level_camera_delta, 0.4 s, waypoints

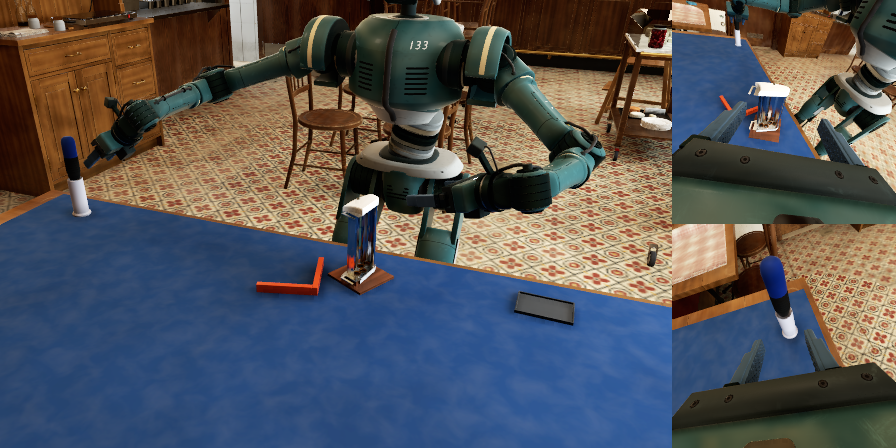R -596 494 1356, -71 63 32, 42 1 91, 56. L 189 418 983, -62 34 71, 76 0 65, 100. Base. Camera 670, 1 44 90, 100 -1 0

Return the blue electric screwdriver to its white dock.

R504496498500500501500 L500500500 B500500500
